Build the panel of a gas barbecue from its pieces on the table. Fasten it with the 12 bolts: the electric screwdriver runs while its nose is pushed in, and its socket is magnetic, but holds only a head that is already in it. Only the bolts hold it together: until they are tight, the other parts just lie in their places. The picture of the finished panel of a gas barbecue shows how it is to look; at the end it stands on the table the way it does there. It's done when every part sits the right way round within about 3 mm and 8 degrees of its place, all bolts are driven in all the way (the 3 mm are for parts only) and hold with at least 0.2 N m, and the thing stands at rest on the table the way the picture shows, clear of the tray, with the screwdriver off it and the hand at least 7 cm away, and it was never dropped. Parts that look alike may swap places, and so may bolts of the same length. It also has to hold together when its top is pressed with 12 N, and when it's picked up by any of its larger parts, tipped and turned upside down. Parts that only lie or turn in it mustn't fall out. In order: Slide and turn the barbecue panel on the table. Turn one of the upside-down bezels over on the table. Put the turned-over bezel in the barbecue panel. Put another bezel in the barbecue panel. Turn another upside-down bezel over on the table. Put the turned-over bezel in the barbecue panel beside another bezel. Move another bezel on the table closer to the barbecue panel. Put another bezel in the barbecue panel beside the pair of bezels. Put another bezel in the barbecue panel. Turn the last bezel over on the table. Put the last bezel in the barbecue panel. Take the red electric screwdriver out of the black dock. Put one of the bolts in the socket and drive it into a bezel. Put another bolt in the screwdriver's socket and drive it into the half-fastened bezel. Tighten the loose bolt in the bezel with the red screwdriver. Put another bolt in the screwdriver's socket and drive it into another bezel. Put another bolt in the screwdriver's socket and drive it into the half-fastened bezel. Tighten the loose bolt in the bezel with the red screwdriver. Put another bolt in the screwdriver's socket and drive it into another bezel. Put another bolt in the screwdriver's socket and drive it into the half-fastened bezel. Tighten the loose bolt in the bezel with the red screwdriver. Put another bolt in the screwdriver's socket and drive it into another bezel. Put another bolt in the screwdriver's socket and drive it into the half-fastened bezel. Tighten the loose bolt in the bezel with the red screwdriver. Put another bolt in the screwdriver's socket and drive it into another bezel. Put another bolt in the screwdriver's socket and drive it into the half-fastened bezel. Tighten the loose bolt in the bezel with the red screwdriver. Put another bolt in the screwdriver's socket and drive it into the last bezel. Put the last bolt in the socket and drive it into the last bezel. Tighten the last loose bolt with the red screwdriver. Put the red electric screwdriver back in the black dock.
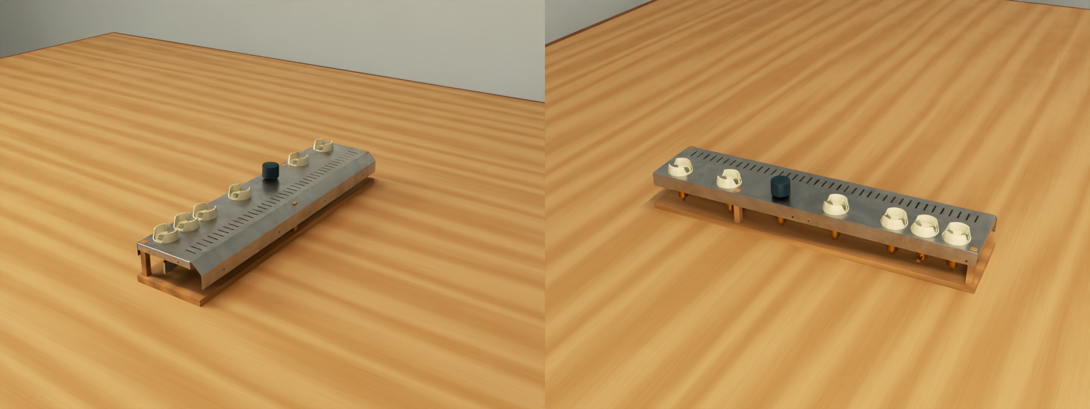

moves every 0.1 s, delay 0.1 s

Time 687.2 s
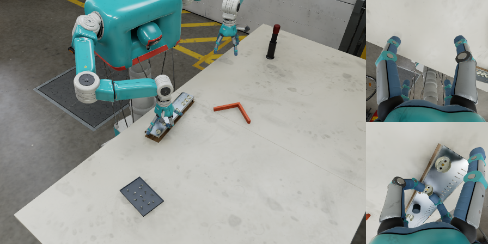C544 R484763516500600500435500576015t500486611i591500613m500514611r409500613e413701503 L558727620500600500556500417126t500571624i569500624m500430624r430500624e580670688

R499498501t500497500m500503500r499500499 L520464514
R499496501t500499500m500501500 L525472517t500499500i499500500m500501500
R499492501t500498500m500502500 L531483520
R497487501t500495500i503500498m500506500r497500498 L536491523r501500500
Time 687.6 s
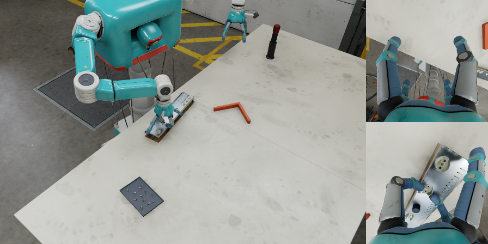C544 R484763516500600500435500576019t500484611i591500613m500516611r409500613e413701503 L568713626500600500556500417125t500570624i569500624m500431624r431500624e575664697

R491481502500499500500i504500497r496500497 L539496524i499500500m500501500
R483477503i504500497r496500497 L540498525
R475475503500499500500t500498500 L540499525
R468474504500498500500r499500499 L540499525t500499500
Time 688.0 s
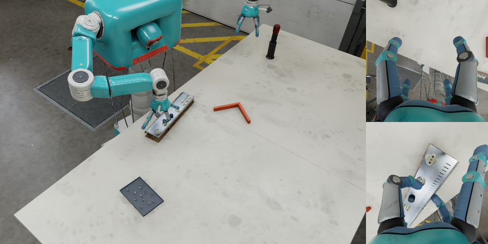C544 R479755517500600500434500575029t500479611i595500610m500521611r405500610e410697501 L586712636500600500556500417124t500569624i567500624m500432624r432500624e570661706

R462474506500498500500i501500499 L540498525
R458475507500498500500r499500499 L539496525i499500500r501500500
R457478507501498500500r498500498 L539496526m500501500
R458481507501498501500 L539498525
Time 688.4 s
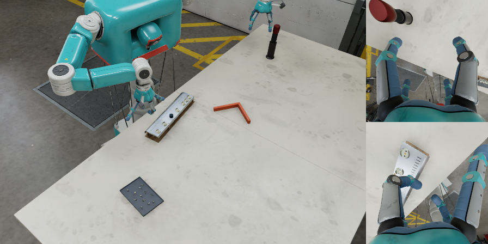C544 R462744519501600499431501573030t500478611i595500610m500522611r405500610e394690500 L603712647500600500556500417122t500568624i567500624m500432624r432500624e568661710

R464484505500498501500i502500498 L540502524t500499500
R471487504 L538506522r501500500
R481491502500499500500 L533508519
R489494501 L527507516i499500500
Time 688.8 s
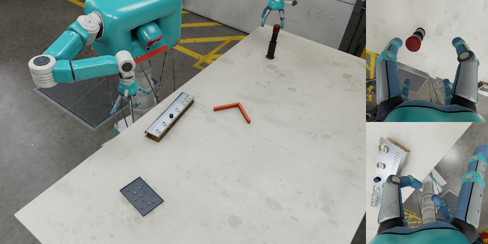C544 R447738521500600500430500571030t500478611i595500610m500522611r405500610e379683502 L620714657500600500556500417120t500567624i566500624m500434624r434500624e569663709

R495497501 L519506511m500501500
L511504507
L504501503t500499500
Lr501500500
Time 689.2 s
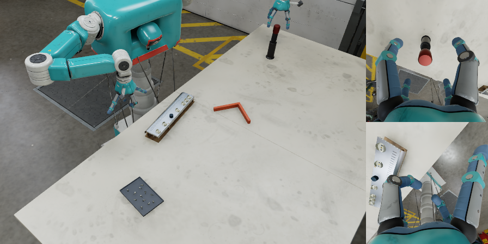C544 R446738521500600500430500571030t500478611i595500610m500522611r405500610e375681503 L628717662500600500556500417119t500567624i565500624m500434624r434500624e571665707

hold
Li499500500
Lm500501500
hold
hold
Lt500499500
hold
Lr501500500
Li499500500
hold
Lm500501500
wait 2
Lt500499499
hold
Lr501500500
Li499500499m500501499r501500499
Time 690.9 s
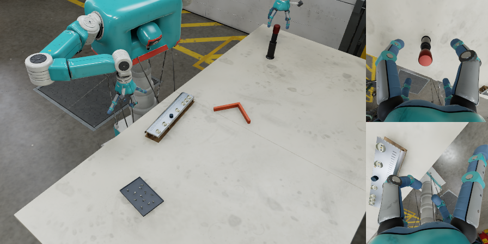C544 R446738521500600500430500571030t500478611i595500610m500522611r405500610e376681503 L628717662500600500556500417114t500564623i563500624m500437625r437500625e571665707

hold
Lt500499500r501500499
Lt500498500i499500500m500501500r501500500
Li498500500r502500500
Lt500498500m500502500
hold
L500499501t500495501i493500501m500507501r507500501
L500503501t500485501i478500501m500522501r522500501
L499508501t500482500i474500499m500526499r526500499e500498500
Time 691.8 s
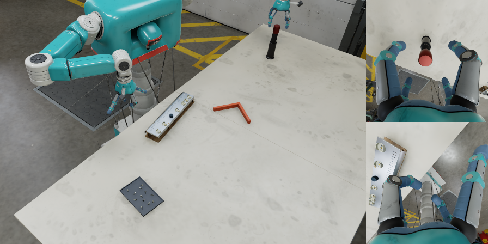C544 R446738521500600500430500571030t500478611i595500610m500522611r405500610e376681503 L628717662500600500556500417102t500558624i557500624m500443624r443500624e571665707

L499516502t500474497i464500493m500536493r536500493
L499522502t500476494i470500490m500530490r530500490
L498529503t500476492i473500488m500527488r527500488
L499530502t500506502i516500504m500484504r485500504
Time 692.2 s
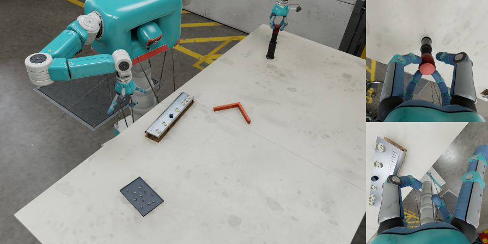C544 R446738521500600500430500571030t500478611i595500610m500522611r405500610e376681503 L628726662500600500556500417035t500528620i521500618m500480618r479500618e571666707

L498533502t500514504i522500506m500476507r479500506
L500535501t500514505i522500506m500475507r478500506
L501517501t500504501i508500501m500492501r492500501
L499507501i499500500m500501500r501500500
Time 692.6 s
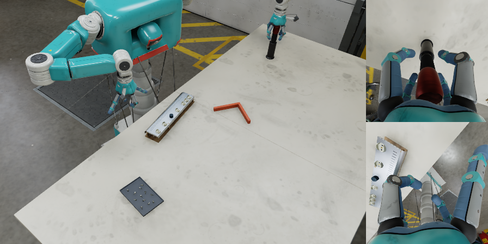C544 R446738521500600500430500571030t500478611i595500610m500522611r405500610e376681503 L627739663500600500556500417066t500538624i541500624m500459624r460500624e572669707

L499503501t500498499i496500499m500504499
hold
Li498500500
Lm500501500
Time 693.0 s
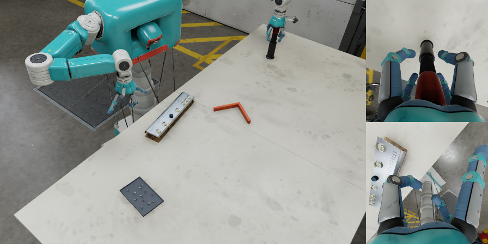C544 R446738521500600500430500571030t500478611i595500610m500522611r405500610e376681503 L627740663500600500556500417061t500537623i538500623m500462623r462500624e572670707

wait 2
Lt500499501i498500500m500502500r502500500
L500499500t500497500i495500499m500505499r506500499
L500501501t500491498i486500497m500514497r514500497
L499502501t500499500i499500500m500501500r501500500
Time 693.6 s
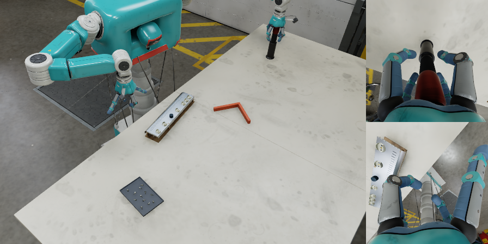C544 R446738521500600500430500571030t500478611i595500610m500522611r405500610e376681503 L627740663500600500556500417057t500536623i535500623m500465623r464500623e572670707

L499501501
L499501501
L500502501
L500502501
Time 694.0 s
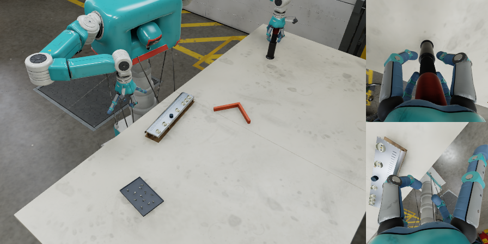C544 R446738521500600500430500571030t500478611i595500610m500522611r405500610e376681503 L627742663500600500556500417054t500534623i533500623m500467623r467500623e572670707

L499502501
L500499500
L500499501
hold
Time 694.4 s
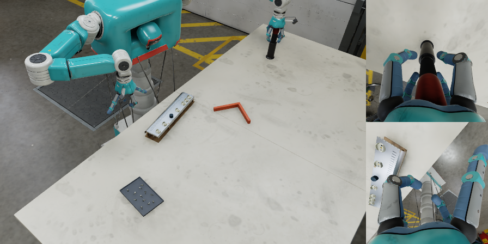C544 R446738521500600500430500571030t500478611i595500610m500522611r405500610e376681503 L627742663500600500556500417055t500534623i534500623m500466623r466500623e572670707

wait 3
Lt500499500i499500500m500501500r501500500
Lt500495500i495500500m500505500r505500500
hold
Lt500495500i495500500m500505500r505500500
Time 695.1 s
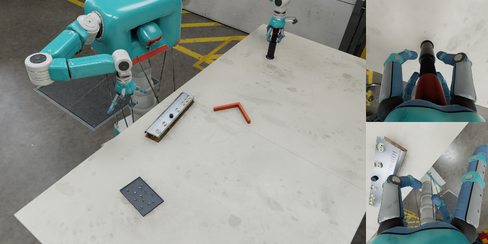C544 R446738521500600500430500571030t500478611i595500610m500522611r405500610e376681503 L627742663500600500556500417052t500533623i533500623m500467623r467500623e572670707

Lt500496499i495500499m500505499r506500499
Lt500490496i485500495m500514495r515500495
Lt500484494i478500491m500522491r522500491
Lt500482492i476500488m500524488r524500487
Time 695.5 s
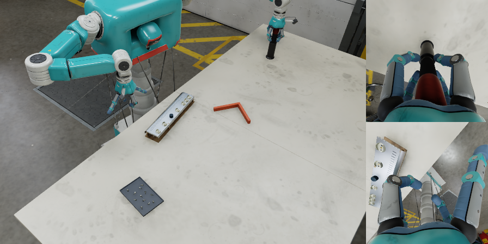C544 R446738521500600500430500571030t500478611i595500610m500522611r405500610e376681503 L627742663500600500556500417037t500525622i525500622m500475622r476500622e572670707

Lt500480490i473500483m500526484r529500482
Lr528500482
hold
L499499501t500482489
hold
Lm500524485
hold
hold
hold
hold
hold
hold
hold
hold
hold
hold
Lt500481489
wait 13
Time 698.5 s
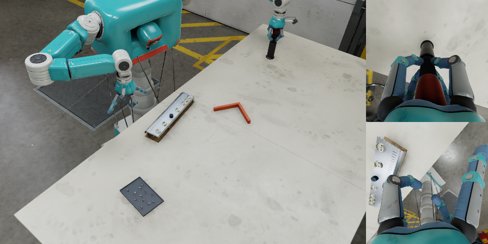C544 R446738521500600500430500571030t500478611i595500610m500522611r405500610e376681503 L627742663500600500556500417023t500519620i518500620m500483619r482500620e572670707

hold
hold
Lm500524486
hold
hold
Lm500524485
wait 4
Lr527501482
Lr527501482
Lr527501482
Lr527501482
Lr527501482
Lr527501482
Lr527501482
Lr527501482
Lr527501482
Lt500481488r527501482
Lr527501482
Lr527501482
Lr527501482
Lr527501482
Lr527501482
Li474501484r527501482
Li474501483r527501482
Li474501483r527501482
Li474501483r527501482
Li474501483r527501482
Li474501483r527501482
Li474501483m499524485r527501482
Li474501483m499524485r527501482
Li474501483m499524485r527501482
Li474501483m499524485r527501482
Li474501483m499524485r527501482
Li474501483m499524485r527501482
Li474501483m499524485r527501482
Li474501483m499524485r527501482
Li474501483m499524485r527501482
Li474501483m499524485r527501482
Li474501483m499524485r527501482
Li474501483m499524485r527501482
Li474501483m499524485r527501482
Li474501483m499524485r527501482
Li474501483m499524485r527501482
Li474501483m499524485r527501482
Li474501483m499524485r527501482
Li474501483m499524485r527501482
Li474501483m499524485r527501482
Li474501483m499524485r527501482
Li474501483m499524485r527501482
Li474501483m499524485r527501482
Li474501483m499524485r527501482
Li474501483m499524485r527501482
Li474501483m499524485r527501482
Li474501483m499524485r527501482
Li474501483m499524485r527501482
Li474501483m499524485r527501482
Li474501483m499524485r527501482
Li474502483m499524485r527501482
Li474502483m499524485r527502482
Li474502483m499524485r527502482
Li474502483m499524485r527502482
Li474502483m499524485r527502482
Li474502483m499524485r527502482
Li474502483m499524485r527502482
Li474502483m499524485r527502482
Li474502483m499524485r527502482
Li474502483m499524485r527502482
Li474502483m499524485r527502482
Li474502483m499524485r527502482
Li474502483m499524485r527502482
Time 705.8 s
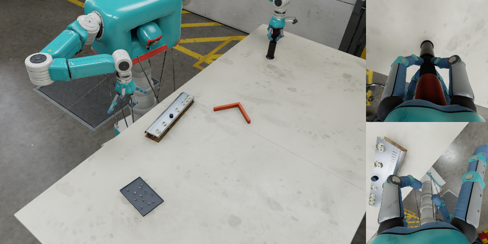C544 R446738521500600500430500571030t500478611i595500610m500522611r405500610e376681503 L627742663500600500556500417023t500519620i518500620m500483619r482500620e572670707

Li474502483m499524485r527502482
Li474502483m499524485r527502482
Li474502483m499524485r527502482
Li474502484m499524485r527502482
Li474502484m499524485r527502482
Li474502483m499524485r527502482
Li474502483m499524485r527502482
Li474502483m499524485r527502482
Li474502483m499524485r527502482
Li474502483m499524485r527502482
Li474502483m499524485r527502482
Li474502483m499524485r527502482
Li474502483m499524485r527502482
Li474502483m499524485r527502482
Li474502483m499524485r527502482
Li474502483m499524485r527502482
Li474502483m499524485r527502482
Li474502483m499524485r527502482
Li474502483m499524485r527502482
Li474502483m499524485r527502482
Li474502483m499524485r527502482
Li474502483m499524485r527502482
Li474502483m499524485r527502482
Li474502484m499524486r527502483
Li474502484m499524486r527502483
Li474502483m499524485r527502482
Li474502483m499524485r527502482
Lt500480488i474502483m499524485r527502482
Li474502483m499524485r527502482
Li474502483m499524485r527502482
Li474502483m499524485r527502482
Li474502483m499524485r527502482
Li474502483m499524485r527502482
Li474502483m499524485r527502482
Li474502483m499524485r527502482
Li474502483m499524485r527502482
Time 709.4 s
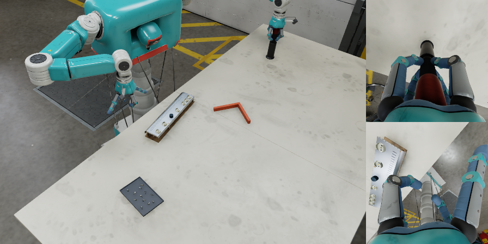C544 R446738521500600500430500571030t500478611i595500610m500522611r405500610e376681503 L627742663500600500556500417023t500519620i518500620m500483620r482500620e572670707

Li474502483m498524485r527502482
Li474502483m498524485r527502482
Li474502483m498524485r527502482
Li474502483m498524485r527502482
Li474502483m498524485r527502482
Li474502483m498524485r527502482
Li474502483m498524485r527502482
Li474502483m498524485r527502482
Li474502483m498524485r527502482
L499498501i474502483m498524485r527502482
L499494501i474503483m498524485r527503482
L499488501i474503483m498524485r527503482
L499477501i474503483m498524485r527503482
L500467500i474503483m498524485r527503482
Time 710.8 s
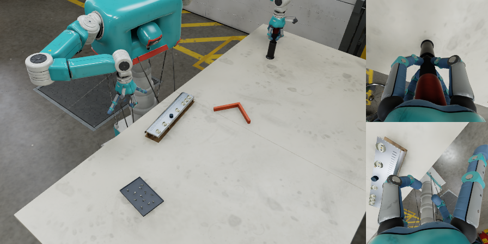C544 R446738521500600500430500571030t500478611i595500610m500522611r405500610e376681503 L627741663500600500556500417023t500519620i518500620m500483620r481500620e572669707

L501462499i474503483m498524485r527503482
L500461499i474503483m498524485r527503482
L497462498i474503483m498524485r527503482
L493465496i474503483m498524485r527503482
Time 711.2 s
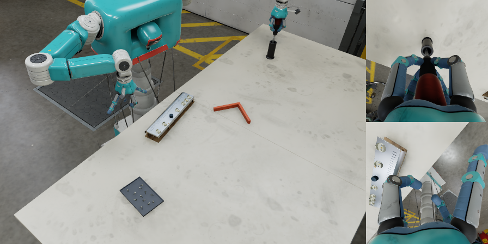C544 R446738521500600500430500571030t500478611i595500610m500522611r405500610e376681503 L627726663500600500556500417023t500519620i518500620m500483620r481500620e571666708

L486472490i474503483m498524485r527503482
L477480485i474503483m498524485r527503482
L467488479i474503483m498524485r527503482
L459494475i474503483m498524485r527503482
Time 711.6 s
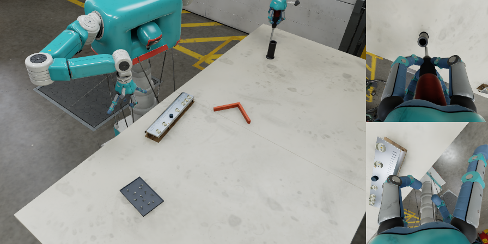C544 R446738521500600500430500571030t500478611i595500610m500522611r405500610e376681503 L621715659500600500556500417023t500519620i518500620m500483620r481500620e569663709

L456496473i474503483m498524485r527503482
L456496472i474503483m498524485r527503482
L456497472i474503483m498524485r527503482
L456498472i474503483m498524485r527503482
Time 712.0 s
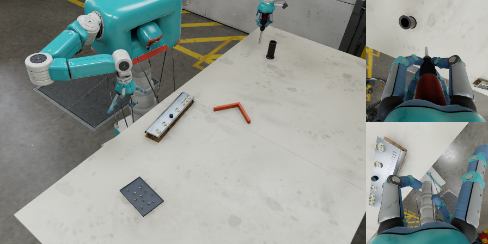C544 R446738521500600500430500571030t500478611i595500610m500522611r405500610e376681503 L603714647501600500556500417023t500519620i518500620m500483620r482500620e568661710

L457499472i474503483m498524485r527503482
L458499473i474503483m498524485r527503482
L457499473i474503483m498524485r527503482e511503482
L457499474i474503483m498524485r527503482
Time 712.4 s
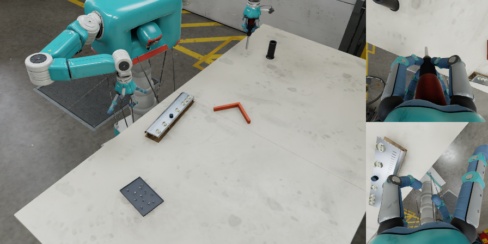C544 R446738521500600500430500571030t500478611i595500610m500522611r405500610e376681503 L584714635501600500556500417023t500519620i518500620m500483620r482500620e571663706

L461498476i474503483m498524485r527503482
L468498480i474503483m498524485r527503482
L478497486i474503483m498524485r527503482
L486497492i474503483m498524485r527503482
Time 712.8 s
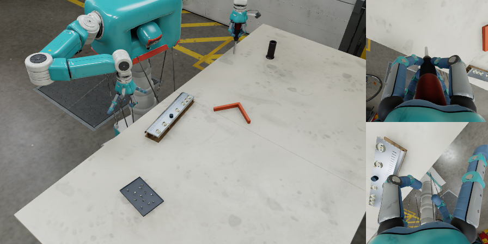C544 R446738521500600500430500571030t500478611i595500610m500522611r405500610e376681503 L568714624501600500556500417022t500519620i518500620m500483620r482500620e576665696

L493497496i474503483m498524485r527503482
Li474503483m498524485r527503482
Li474503483m498524485r527503482
Li474503483m498524485r527503482
